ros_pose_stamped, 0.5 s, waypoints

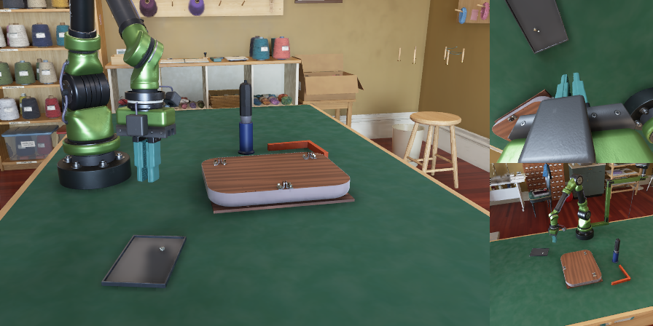R 146 -285 99, -4 -8 -100, -92 39 0, 10. Camera 200 -1078 375, 15 94 -32, 99 -16 -1
pose: {position: {x: 0.1455, y: -0.2851, z: 0.0990}, orientation: {x: 0.550, y: -0.834, z: 0.025, w: 0.039}}
gripper: {position: 0.0102}

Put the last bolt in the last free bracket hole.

pose: {position: {x: 0.1333, y: -0.3236, z: 0.0889}, orientation: {x: 0.214, y: -0.976, z: 0.006, w: 0.029}}
gripper: {position: 0.0202}
